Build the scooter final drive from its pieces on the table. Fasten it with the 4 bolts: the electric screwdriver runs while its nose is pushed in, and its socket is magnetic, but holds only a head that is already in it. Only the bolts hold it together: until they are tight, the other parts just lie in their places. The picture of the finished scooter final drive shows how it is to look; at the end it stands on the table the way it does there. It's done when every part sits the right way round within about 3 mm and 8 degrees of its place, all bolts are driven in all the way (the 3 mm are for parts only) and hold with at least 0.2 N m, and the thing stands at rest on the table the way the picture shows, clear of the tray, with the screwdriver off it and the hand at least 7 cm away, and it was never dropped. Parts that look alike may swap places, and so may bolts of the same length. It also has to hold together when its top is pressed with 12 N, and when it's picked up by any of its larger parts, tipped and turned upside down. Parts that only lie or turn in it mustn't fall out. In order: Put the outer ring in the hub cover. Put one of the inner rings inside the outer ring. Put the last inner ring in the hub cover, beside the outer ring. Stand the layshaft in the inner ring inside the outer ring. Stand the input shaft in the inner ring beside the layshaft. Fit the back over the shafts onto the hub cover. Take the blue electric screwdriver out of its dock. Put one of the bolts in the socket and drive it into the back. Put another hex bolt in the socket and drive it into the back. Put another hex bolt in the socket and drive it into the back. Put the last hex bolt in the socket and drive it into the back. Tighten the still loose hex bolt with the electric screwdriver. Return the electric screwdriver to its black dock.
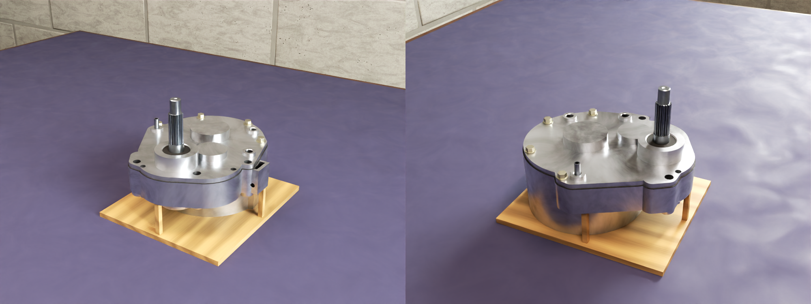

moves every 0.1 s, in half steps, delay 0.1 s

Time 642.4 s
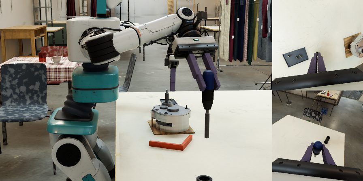C512 R553559529523570432405501469034e477530535 L546611746496594467496466406004e482535803

R519492598502488502500 L517492429479528490500e531504487
R519492600502488500500 L516494431479526488500
R521494602500486500500e555458533 L516494431479526486500
R521492600500486500500e552444541 L516496431479526486500e530514485
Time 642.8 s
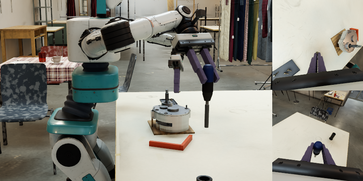C512 R557558551529570435409500459034e488522539 L549609730494588453474453415004e489537800

R519490600500486500500e548426549 L518494433479526486500
R517494600500486500500e545424556 L520492436479524484500
R519498600500488500500e546434565 L518494435477524484500
R523496603502488500500e546438571 L516492433477524484500
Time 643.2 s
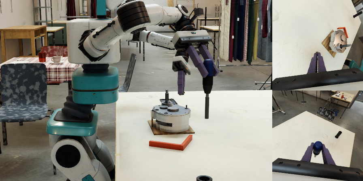C512 R561557576537570439414500449034e502504554 L554608713492580440451445433004e498542795

R523496601502486500500 L518492431480522482500
R519500594500486500500 L518496433480520482500
R519504594500486500500e539470572 L518496431478520480500
R523504599500486500500e531458581 L516498431478520480500
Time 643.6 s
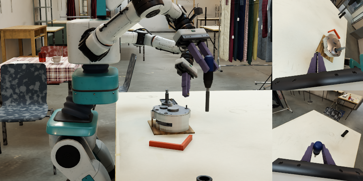C512 R565557595541570442419500442034e510498565 L558606700491572431435443450004e503545791

R521498600500486498500 L514496433478520480500
R519496596502486498500 L514494433478518478500
R519498594502486500500e528492571 L514496433478516478500
R517500592500488500500 L516498435478516478500
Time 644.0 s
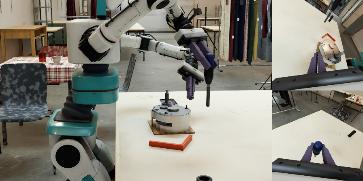C512 R570557616547570447425500434034e517492582 L561605684490561421420448470004e509552785

R514500584500488500500 L518500435478516476500
R512500567500490500500 L518500433478514476500
R508500547500492498500 L518498431478514476500
R505498531 L518498431478512474500
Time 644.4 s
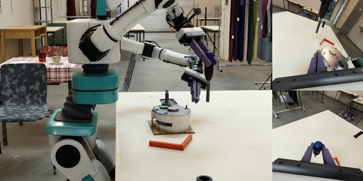C512 R574558636551570451431500428034e522492599 L565605668489547412408461491004e515563773

R505498514 L516500431478512474500
L514500431478510474500
R500498500 L516500433478510474500
L516502437478508474500
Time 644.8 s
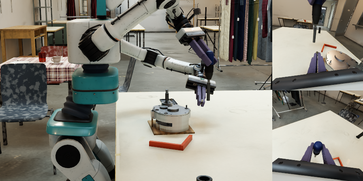C512 R574558639552570452432500427034e523492600 L569604654488536407403477504004e517570764

L515502447480506478500
L512502457484504482500
L509502469489502487500
L506500478495502491500
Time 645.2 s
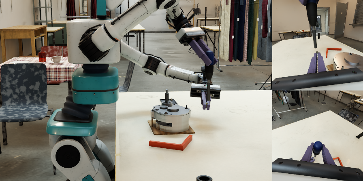C512 R574558639552570452432500427034e523492600 L572604641488522403401496512004e518578749

L503500490
L500500498500500498500
hold
hold
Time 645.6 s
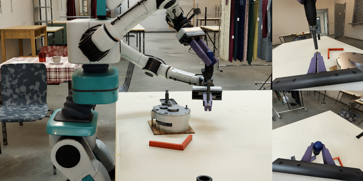C512 R574558638552570452432500427034e523492600 L572604639488521403401500512004e519578747

L500500500
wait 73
R500500500
R500504500
R498508498
R498512498
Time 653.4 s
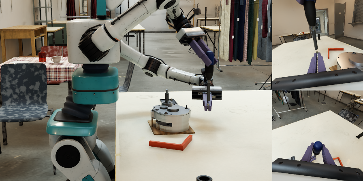C512 R574559638552570452432500427034e523492600 L572604639488522403401500512004e519578747

R498512498
R498510500
R500508500
R500508500
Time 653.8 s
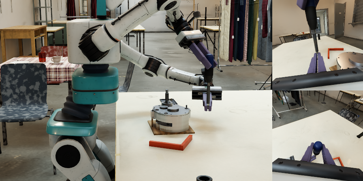C512 R574561638552570452432500427034e524493600 L572604639488522403401500512004e519578747

R500508500 L500498500
R498508500 L500496500498500500500
R498508500
R500510502
